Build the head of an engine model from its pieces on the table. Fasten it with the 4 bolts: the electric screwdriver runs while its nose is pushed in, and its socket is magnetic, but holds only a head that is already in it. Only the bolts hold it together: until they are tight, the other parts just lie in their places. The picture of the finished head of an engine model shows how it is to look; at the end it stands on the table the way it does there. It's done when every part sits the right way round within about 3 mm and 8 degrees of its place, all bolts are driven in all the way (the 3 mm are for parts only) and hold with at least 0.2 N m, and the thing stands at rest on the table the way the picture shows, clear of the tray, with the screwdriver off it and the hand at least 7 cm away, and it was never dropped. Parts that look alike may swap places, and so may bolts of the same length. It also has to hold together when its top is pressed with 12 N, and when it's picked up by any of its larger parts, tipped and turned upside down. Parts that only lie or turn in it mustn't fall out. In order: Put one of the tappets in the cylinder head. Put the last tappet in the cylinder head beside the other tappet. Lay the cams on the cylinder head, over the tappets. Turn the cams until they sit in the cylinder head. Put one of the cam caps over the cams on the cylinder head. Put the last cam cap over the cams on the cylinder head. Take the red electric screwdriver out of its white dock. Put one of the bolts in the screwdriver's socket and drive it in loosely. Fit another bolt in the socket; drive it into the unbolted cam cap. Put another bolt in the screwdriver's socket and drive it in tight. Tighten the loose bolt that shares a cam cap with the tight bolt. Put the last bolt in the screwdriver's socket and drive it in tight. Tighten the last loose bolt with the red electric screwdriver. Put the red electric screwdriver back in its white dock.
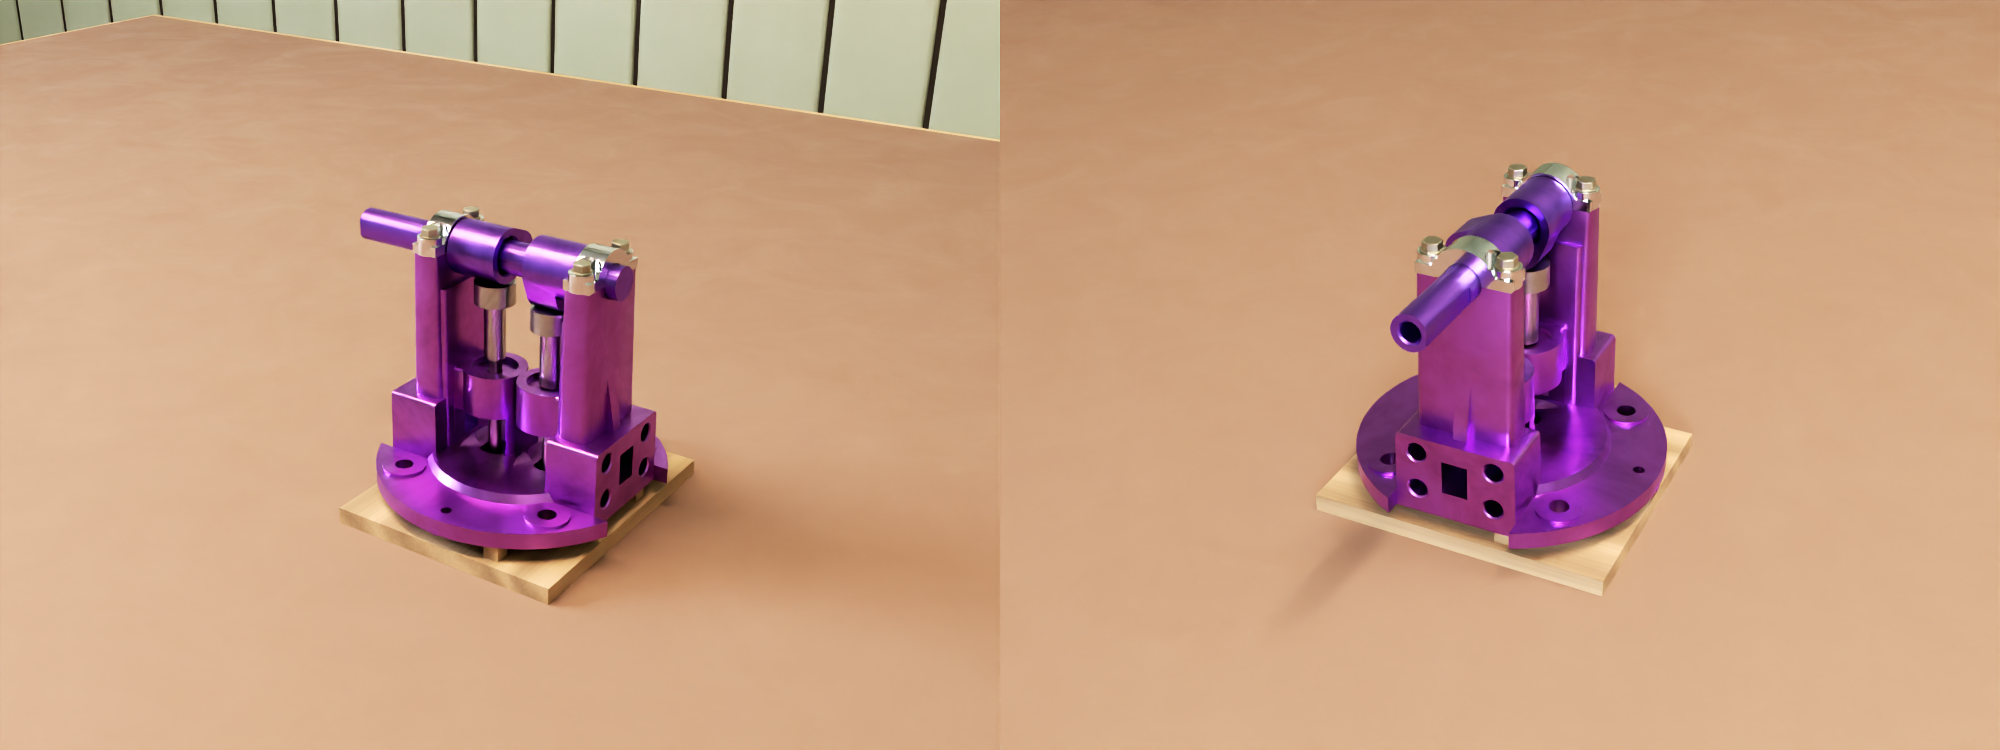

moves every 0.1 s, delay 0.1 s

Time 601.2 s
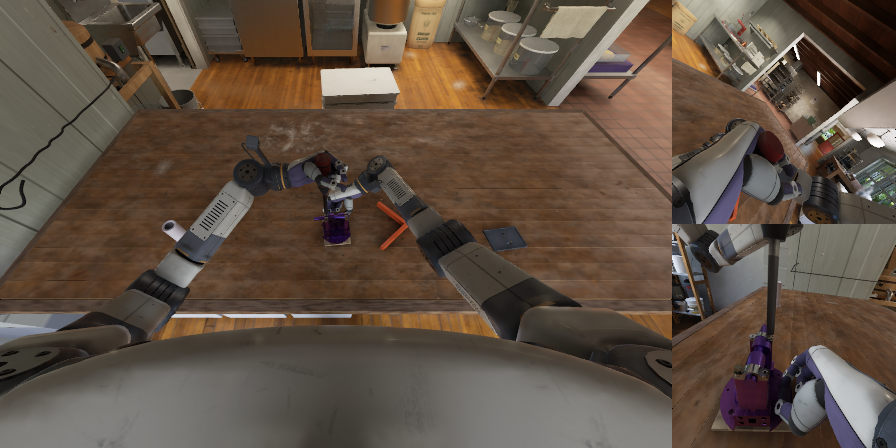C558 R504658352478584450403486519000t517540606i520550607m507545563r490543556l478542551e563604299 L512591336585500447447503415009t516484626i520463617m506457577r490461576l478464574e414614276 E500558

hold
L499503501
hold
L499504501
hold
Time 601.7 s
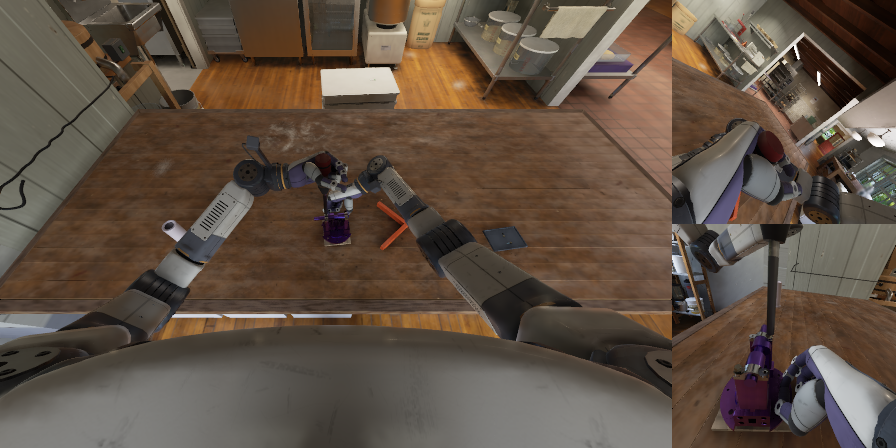C558 R504658352478584450403486519000t517540606i520550607m507545563r490543556l478542551e563604299 L512592336585500447447503415009t516484626i520463617m506457577r490461576l478464574e414614276 E500558

hold
hold
hold
hold
hold
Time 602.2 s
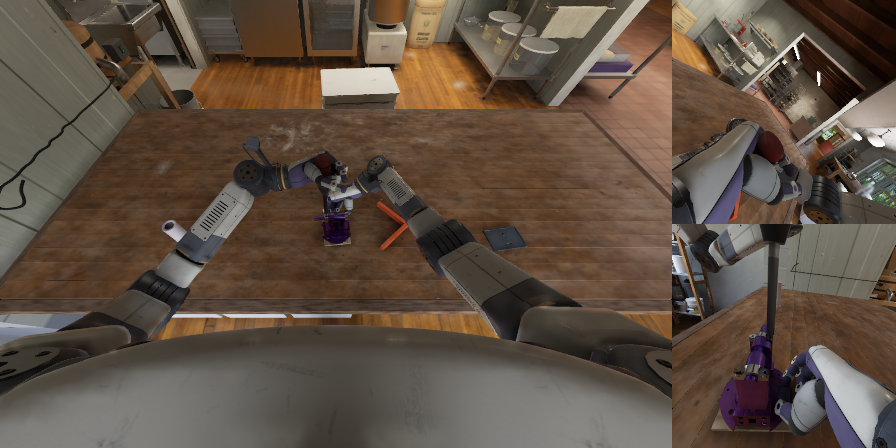C558 R504658352478584450403486519000t517540606i520550607m507545563r490543556l478542551e563604299 L512592336585500447447503415009t516484626i520463617m506457577r490461576l478464574e414614276 E500558

Le520515490
hold
R500503501
R500505501
R499505501
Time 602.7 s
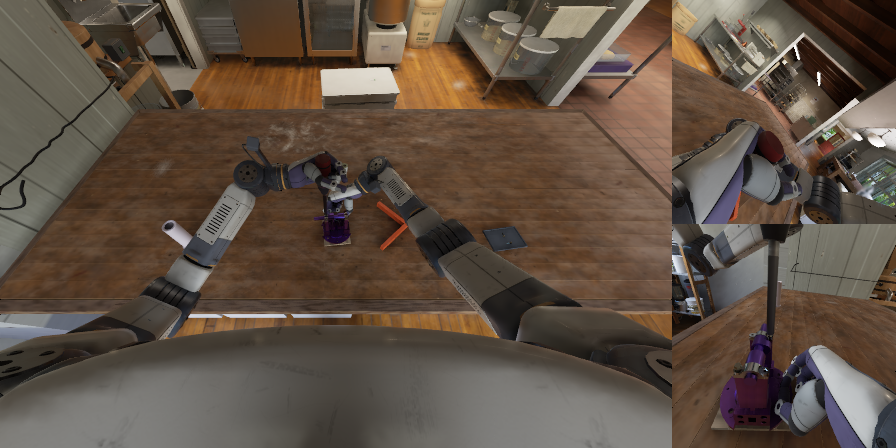C558 R504659352478584450403486519000t517540606i520550607m507545563r490543556l478542551e563604299 L512592337585500447447503415009t516484626i520463617m506457577r490461576l478464574e419618274 E500558

R500501500 L500500501500500501500
R500500500
L499501502500500500500
hold
hold
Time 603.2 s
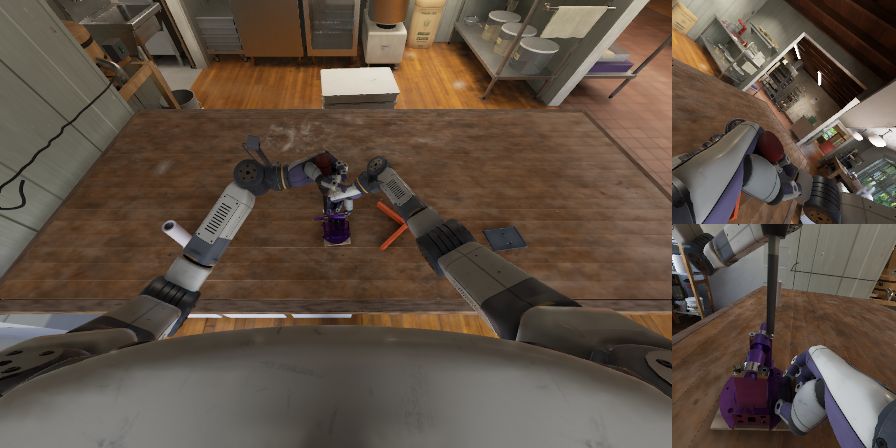C558 R504659352478584450403486519000t517540606i520550607m507545563r490543556l478542551e563604299 L512592336585500447447503415009t516484626i520463617m506457577r490461576l478464574e418618274 E500558

hold
hold
R500502501 L499500501
L499497500
R500502500 L499495501
L499491501
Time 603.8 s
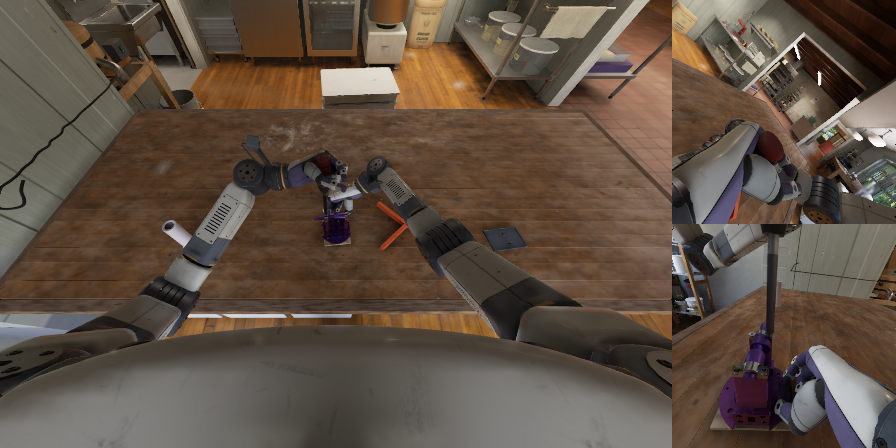C558 R504659352478584450403486519000t518540606i520550607m507545563r490543556l478542551e563604300 L512591336585500447447503415009t516484626i520463617m506457577r490461576l478464574e418618274 E500558

L500486500
L500486500
R500500499 L500488500
R500497499 L500490500
L500493500
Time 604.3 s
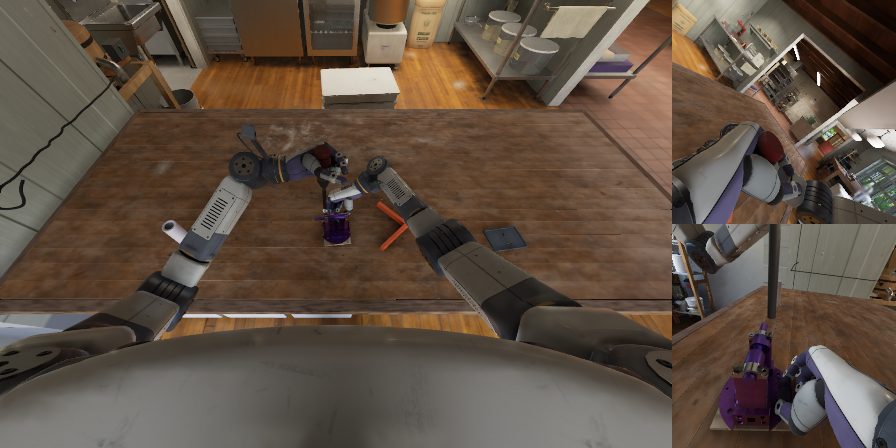C558 R504658351478584450403486519000t517540606i520550607m507545563r490543556l478542551e563604299 L512585336585500447447503415009t516484626i520463617m506457577r490461576l478464574e418616276 E500558

R500498500
hold
hold
hold
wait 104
R501498501 L501497500
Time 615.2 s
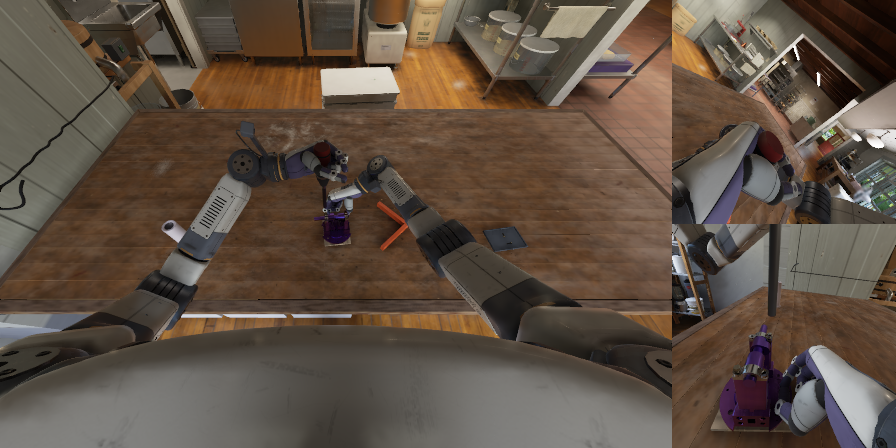C558 R504658351478584450403486519000t517540606i520550607m507545563r490543556l478542551e563604299 L512584336585500447447503415009t516484626i520463617m506457577r490461576l478464574e417616276 E500558

R501496503 L502492500
R503491506 L506483501
R505486509 L512473502
R512484510501502499500 L518465502
R520485508501504497500 L523462502
